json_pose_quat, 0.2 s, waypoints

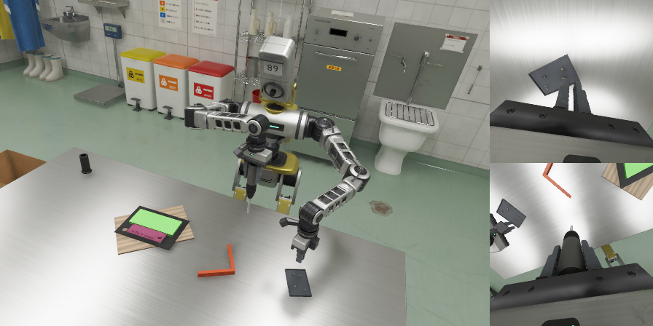R 439 5 296, 0 0 -100, -28 -96 0, 38. L 553 235 79, 1 0 -100, -94 35 -1, 9. Base. Camera 1426 184 986, -83 -18 -53, -26 96 9
{"right": {"position": [0.439, 0.005, 0.296], "rotation": [0.001, -0.990, 0.140, 0.001], "gripper": 0.038}, "left": {"position": [0.553, 0.235, 0.079], "rotation": [0.004, -0.568, 0.823, -0.001], "gripper": 0.009}, "base": [0.000, 0.000, 0.000]}

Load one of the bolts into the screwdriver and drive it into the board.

{"right": {"position": [0.438, 0.005, 0.298], "gripper": 0.028}, "left": {"position": [0.564, 0.240, 0.074], "rotation": [0.008, -0.389, 0.921, 0.001], "gripper": 0.010}}
